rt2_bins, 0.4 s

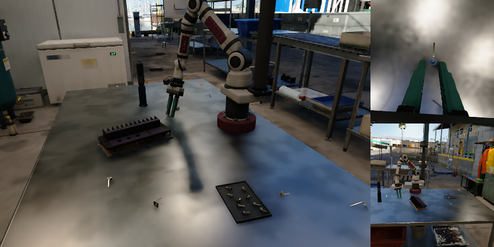R 257 -204 14, 30 18 -94, 52 -86 0, 22. Camera 518 965 480, -25 -88 -40, -96 29 -2

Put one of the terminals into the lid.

0 128 128 128 128 128 128 205
